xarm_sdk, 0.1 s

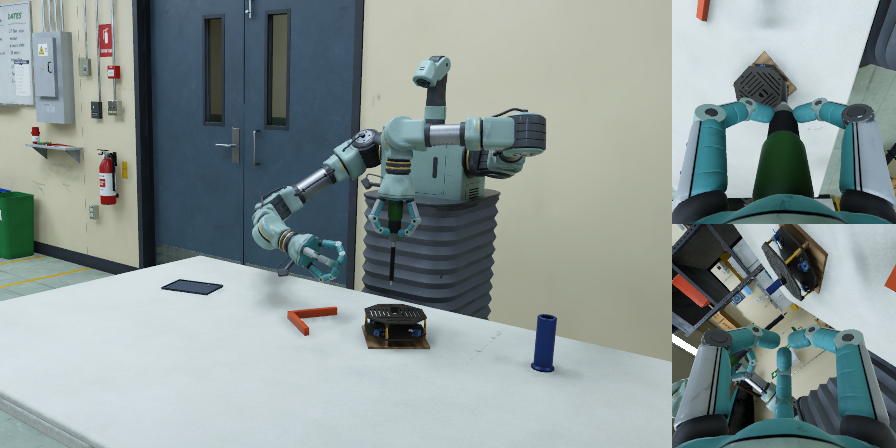R 501 -3 133, -2 97 -25, -92 -11 -38, 10, tips 0 -13 132, 11 7 133, -11 7 132. L 474 136 231, 0 -2 -100, -88 -47 0, 23, tips 0 19 132, 17 -10 132, -17 -10 132. Base. Camera 1805 904 538, -80 -57 -18, -58 81 3
right.set_servo_cartesian([500.8, -3.0, 133.3, -123.0, 63.0, -29.1])
right.set_gripper_position(63)
right.move_thumb(0.0, -13.4, 132.3)
right.move_index(11.3, 6.6, 132.9)
right.move_middle(-11.5, 6.7, 132.4)
left.set_servo_cartesian([474.0, 135.9, 231.1, 179.7, -1.0, -62.2])
left.set_gripper_position(140)
left.move_thumb(0.0, 19.2, 132.0)
left.move_index(16.8, -10.2, 131.8)
left.move_middle(-17.2, -10.4, 131.9)
base.move(0.0, 0.0, 0.0)

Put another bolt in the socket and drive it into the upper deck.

right.set_servo_cartesian([503.9, -69.6, 123.5, -153.0, 60.6, -57.2])
right.set_gripper_position(64)
right.move_thumb(0.0, -13.5, 132.3)
right.move_index(11.4, 6.8, 132.9)
right.move_middle(-11.0, 6.1, 132.4)
left.set_servo_cartesian([466.7, 163.3, 201.9, 179.7, -0.9, -57.2])
left.set_gripper_position(50)
left.move_thumb(0.0, 6.3, 123.9)
left.move_index(-7.0, 0.0, 111.9)
left.move_middle(6.7, -1.3, 112.9)
base.move(0.0, 0.1, 0.0)
